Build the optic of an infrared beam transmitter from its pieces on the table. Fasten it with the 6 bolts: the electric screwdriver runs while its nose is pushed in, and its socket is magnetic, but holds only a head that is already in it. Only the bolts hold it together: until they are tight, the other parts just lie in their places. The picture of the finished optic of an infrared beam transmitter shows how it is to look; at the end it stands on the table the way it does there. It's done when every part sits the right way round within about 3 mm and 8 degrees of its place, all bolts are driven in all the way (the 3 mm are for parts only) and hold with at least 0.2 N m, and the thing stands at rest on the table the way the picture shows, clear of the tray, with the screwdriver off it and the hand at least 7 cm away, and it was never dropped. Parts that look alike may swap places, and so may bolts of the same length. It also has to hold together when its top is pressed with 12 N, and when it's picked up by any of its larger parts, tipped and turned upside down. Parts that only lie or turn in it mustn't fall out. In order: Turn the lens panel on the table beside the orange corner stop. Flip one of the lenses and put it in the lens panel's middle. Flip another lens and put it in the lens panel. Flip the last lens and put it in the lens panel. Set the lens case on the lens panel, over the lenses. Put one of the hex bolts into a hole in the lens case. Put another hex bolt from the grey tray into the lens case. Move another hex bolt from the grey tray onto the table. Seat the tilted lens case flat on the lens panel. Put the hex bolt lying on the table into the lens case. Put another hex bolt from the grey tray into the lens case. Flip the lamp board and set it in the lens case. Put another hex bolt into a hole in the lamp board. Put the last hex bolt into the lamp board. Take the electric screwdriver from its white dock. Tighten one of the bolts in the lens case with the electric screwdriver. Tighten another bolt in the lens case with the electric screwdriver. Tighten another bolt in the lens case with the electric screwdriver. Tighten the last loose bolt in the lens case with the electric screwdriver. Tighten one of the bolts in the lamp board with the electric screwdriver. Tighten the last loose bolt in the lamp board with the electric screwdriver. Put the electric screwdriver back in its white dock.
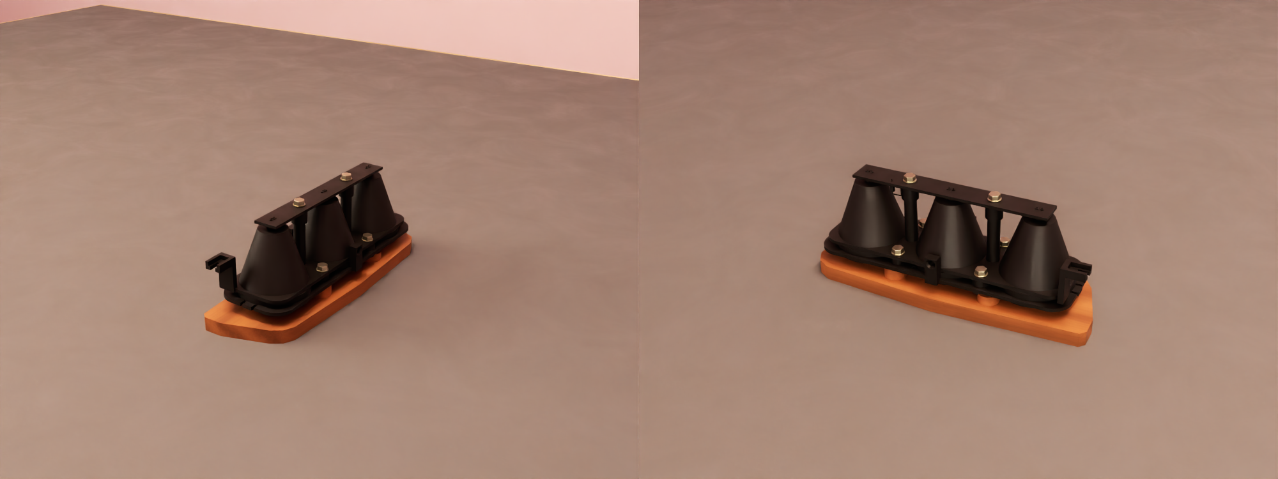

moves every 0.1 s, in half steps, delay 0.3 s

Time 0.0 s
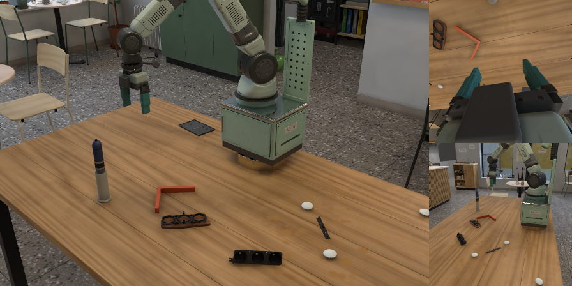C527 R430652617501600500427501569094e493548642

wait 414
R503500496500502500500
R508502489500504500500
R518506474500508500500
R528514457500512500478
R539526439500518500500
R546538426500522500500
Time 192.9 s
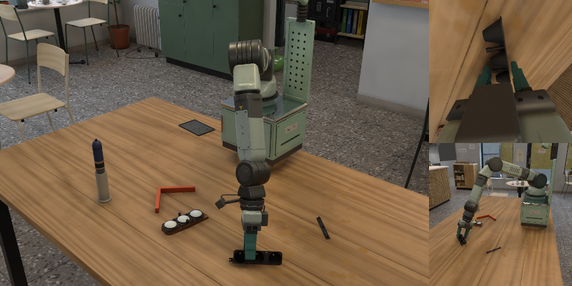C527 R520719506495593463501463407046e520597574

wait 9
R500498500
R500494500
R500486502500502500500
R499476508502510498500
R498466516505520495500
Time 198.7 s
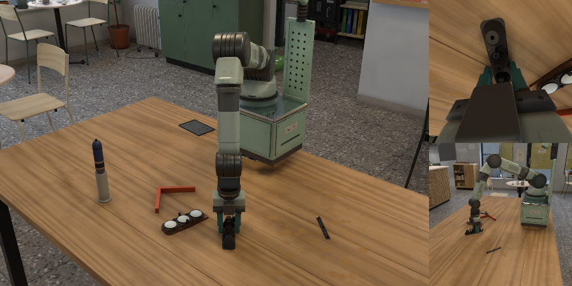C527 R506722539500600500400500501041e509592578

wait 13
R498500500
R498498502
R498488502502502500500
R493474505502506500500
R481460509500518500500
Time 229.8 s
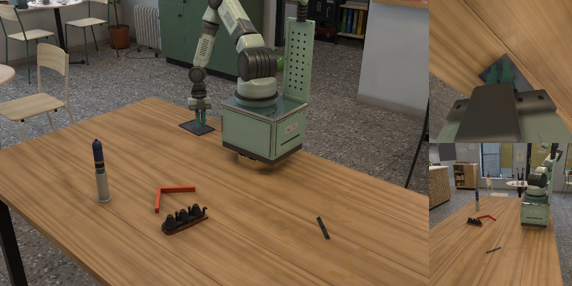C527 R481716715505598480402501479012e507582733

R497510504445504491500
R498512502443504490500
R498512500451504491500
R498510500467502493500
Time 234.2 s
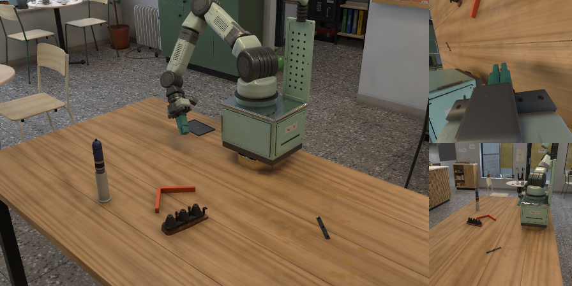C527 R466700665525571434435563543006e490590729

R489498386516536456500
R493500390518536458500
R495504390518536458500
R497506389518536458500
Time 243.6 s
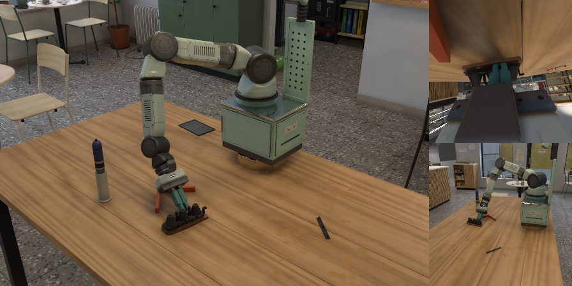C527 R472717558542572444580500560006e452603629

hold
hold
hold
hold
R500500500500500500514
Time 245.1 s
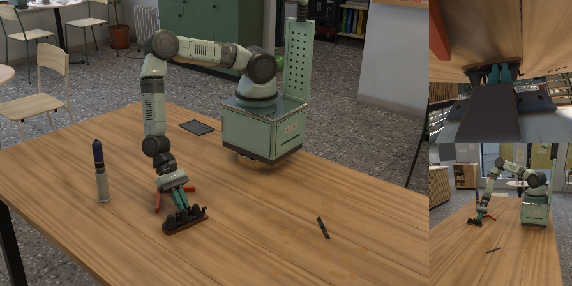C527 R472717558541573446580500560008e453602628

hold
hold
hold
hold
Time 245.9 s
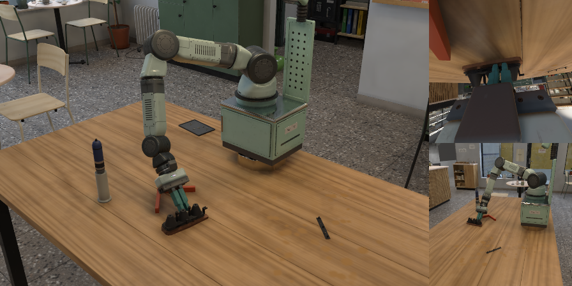C527 R472717558541573446580500560008e453602628

hold
hold
hold
hold
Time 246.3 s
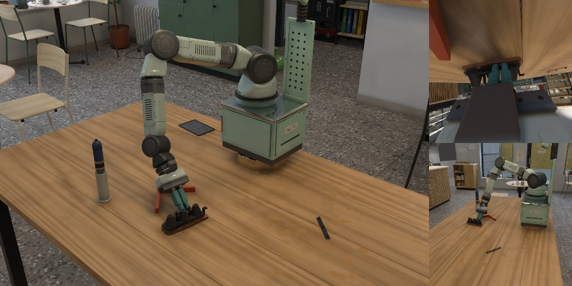C527 R472717558541573446580500560008e453602628

hold
hold
hold
hold
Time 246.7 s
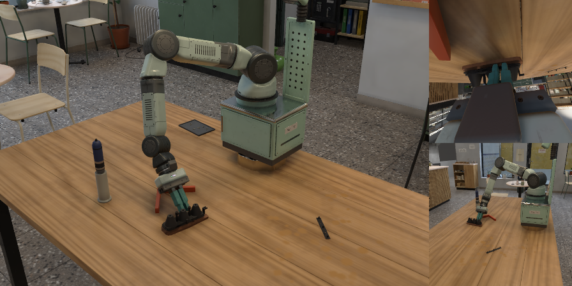C527 R472717558541573446580500560008e453602628

hold
hold
hold
hold
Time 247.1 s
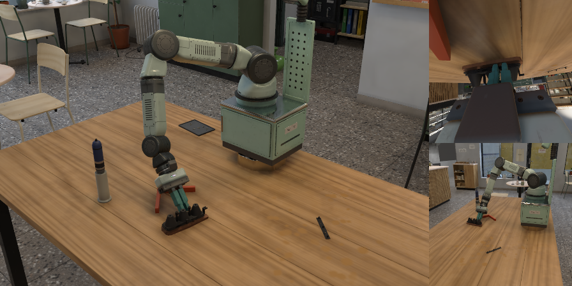C527 R472717558541573446580500560008e453602628

hold
hold
hold
hold
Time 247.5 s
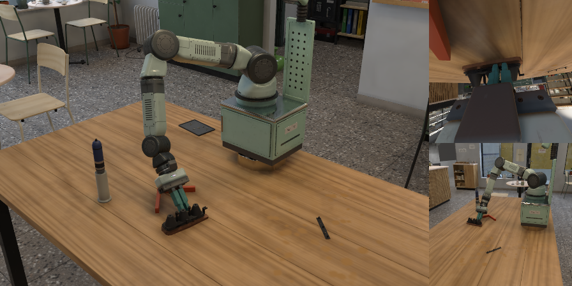C527 R472717558541573446580500560008e453602628

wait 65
R500498502
R500496502
R497488506
R495482507
R494470517500498502500
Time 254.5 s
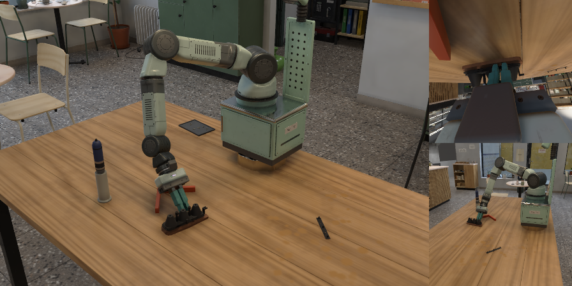C527 R472717558541573446580500560008e453602628

R494460527499494504500
R492452545496490512500
R489450563494484517500
R491454584493476521500
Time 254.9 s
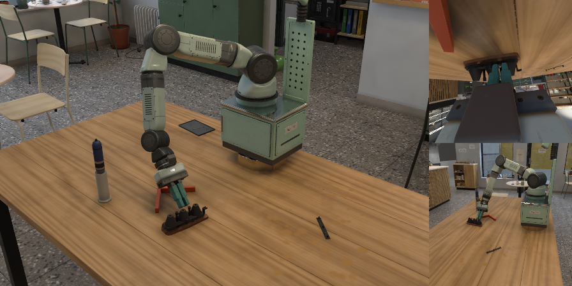C527 R471713560540574446580500560008e454598629

R493464598493470525500
R492472608492468529500
R491478610492466529505
R493482612494464529500
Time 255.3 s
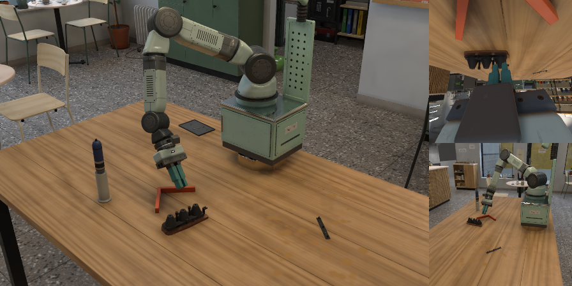C527 R469702575538577448570513570008e456586639

R493486614494464529500
R493488614494464529500
R493490612494464529500
R493492612496462528500
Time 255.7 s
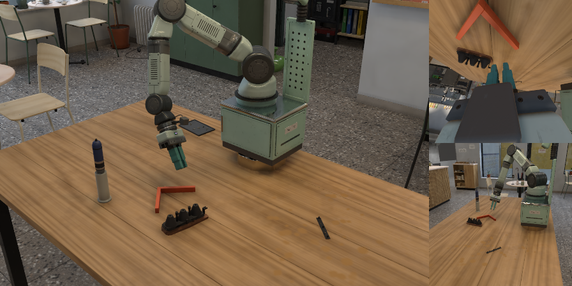C527 R468698597533581452546531583013e459577656

R493496612496462528500
R495498614496462528500
R496500617497462526500
R498500617499460526500
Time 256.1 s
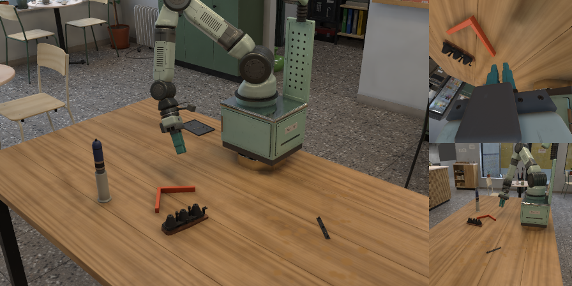C527 R467696618528585455520540589013e465570672

R499502613499460526500
R499502613499462526500
R499502615501460524500
R501504613501460524500
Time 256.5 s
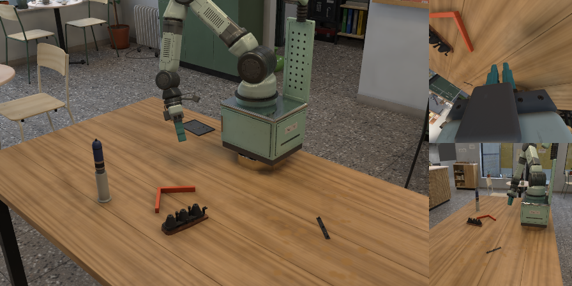C527 R466696644522589460483544588013e472567686

R501506615503460525500
R501508613503460525500
R501510613503458523500e550510563
R503514613503458521500
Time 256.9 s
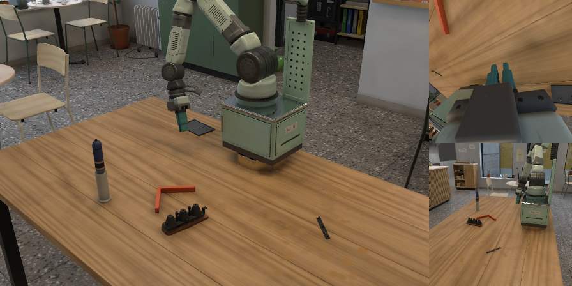C527 R466696668516592465452538579013e481565700

R503516611503460521500
R503518611503460521500
R503522611505460521500
R503526609505460521500
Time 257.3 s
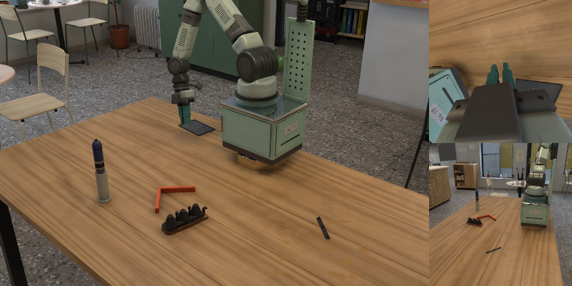C527 R466699691510595470425527560013e492568713

R503530609508460519500
R503536599508464517500
R504542589506468515500
R507544572504474513500
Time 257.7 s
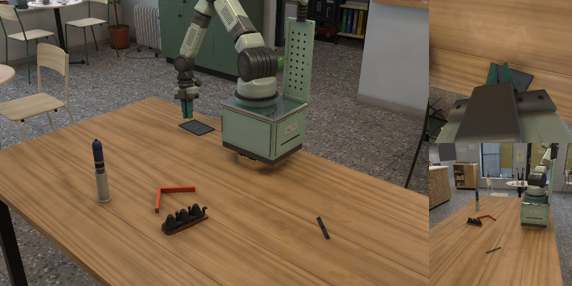C527 R467703712504596474409515540013e502573725

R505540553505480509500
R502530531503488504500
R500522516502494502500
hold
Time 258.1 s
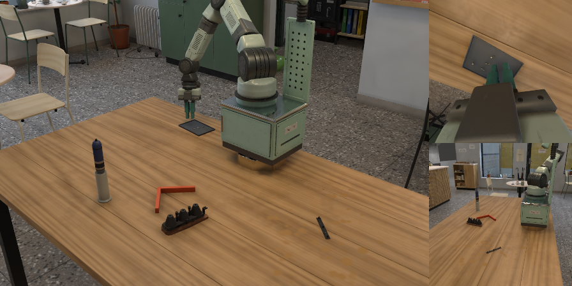C527 R468712731499598478401503516013e509583735

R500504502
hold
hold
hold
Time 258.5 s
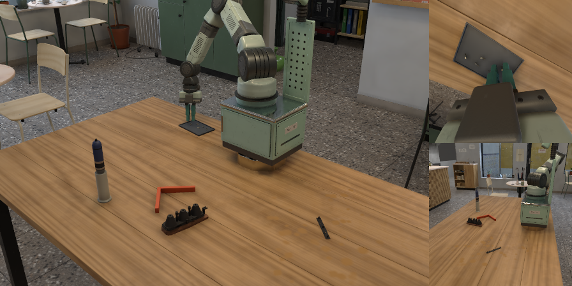C527 R468716735498598479401501512013e510588738

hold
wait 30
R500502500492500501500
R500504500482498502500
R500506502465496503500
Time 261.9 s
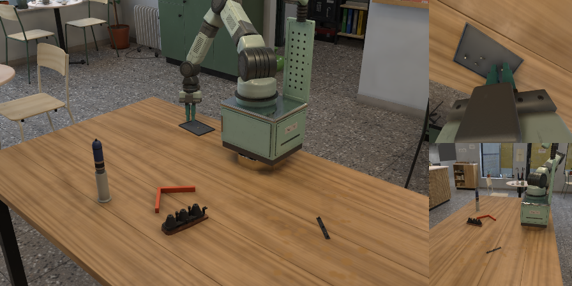C527 R468716735498598479401501512013e510588738

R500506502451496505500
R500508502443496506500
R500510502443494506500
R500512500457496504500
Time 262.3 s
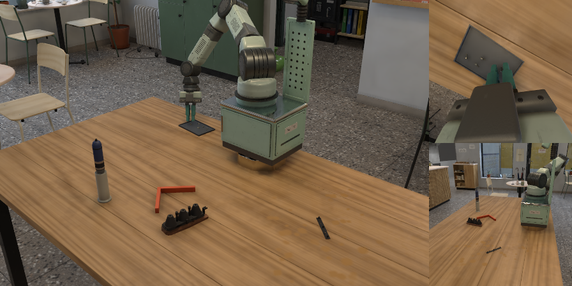C527 R468716735498594467401501510013e516595743

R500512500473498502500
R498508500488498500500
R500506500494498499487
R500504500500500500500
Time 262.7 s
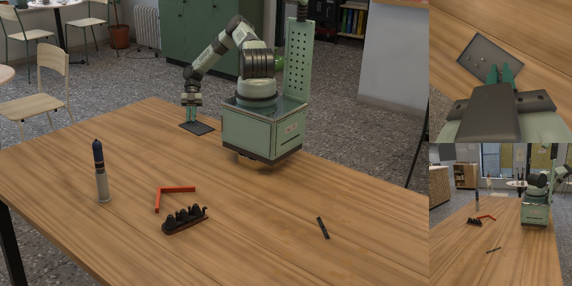C527 R468718735496574433400500507013e524617749

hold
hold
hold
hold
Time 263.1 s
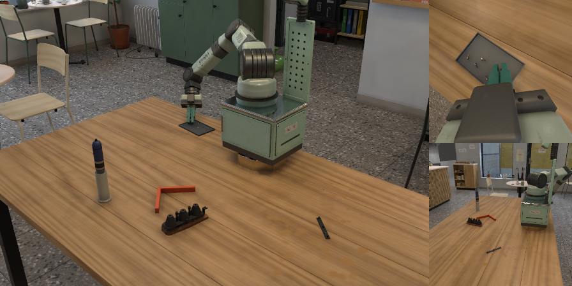C527 R468719735496572430400500506006e524621750

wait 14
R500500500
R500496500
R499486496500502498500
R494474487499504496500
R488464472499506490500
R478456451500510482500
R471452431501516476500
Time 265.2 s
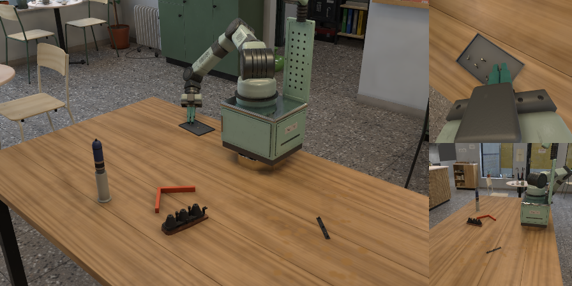C527 R468718735496572431400501507006e524620750

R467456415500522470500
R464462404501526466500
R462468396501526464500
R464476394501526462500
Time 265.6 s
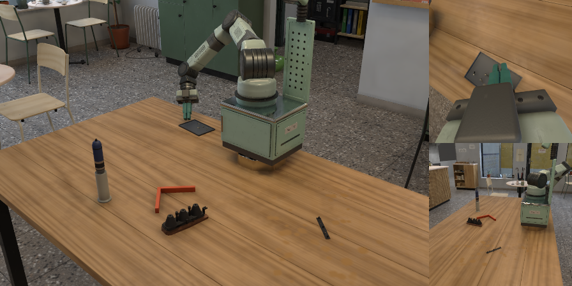C527 R464710726499573431402512514006e520610748

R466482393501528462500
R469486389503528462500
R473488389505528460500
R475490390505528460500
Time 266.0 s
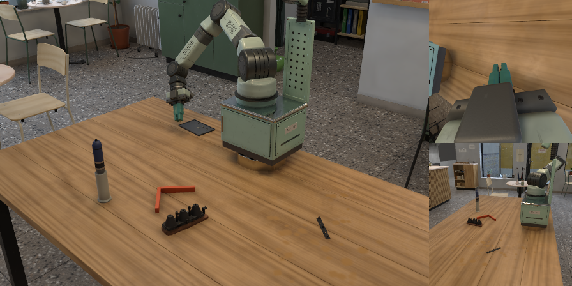C527 R456703705505573432412536532006e507599741

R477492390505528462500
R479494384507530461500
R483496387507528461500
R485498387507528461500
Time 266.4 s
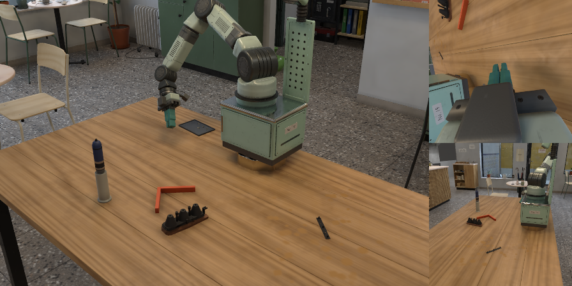C527 R450700682512572432434557549006e491592731

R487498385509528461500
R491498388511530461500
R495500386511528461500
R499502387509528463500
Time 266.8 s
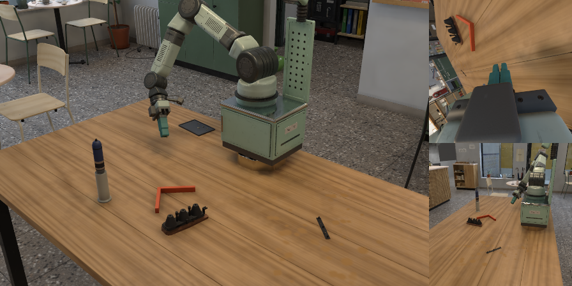C527 R447700658519572433464569563006e475589717

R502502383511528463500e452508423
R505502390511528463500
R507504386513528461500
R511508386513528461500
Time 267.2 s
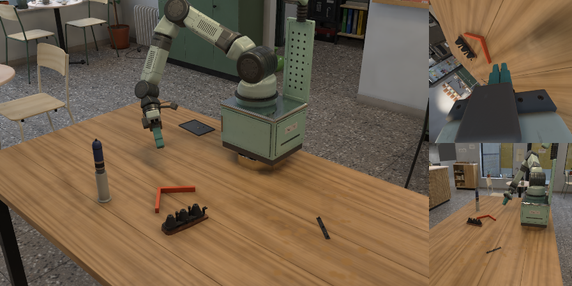C527 R445700635526571434497569573006e463588700

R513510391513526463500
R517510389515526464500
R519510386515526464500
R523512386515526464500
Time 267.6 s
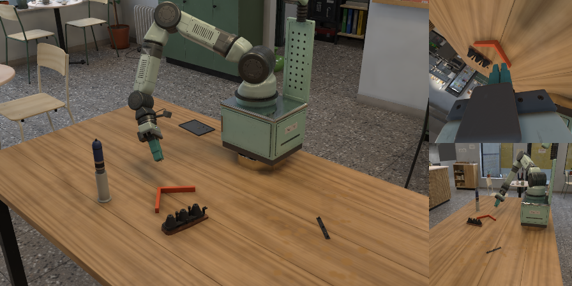C527 R446700614531569435526560576006e455590682

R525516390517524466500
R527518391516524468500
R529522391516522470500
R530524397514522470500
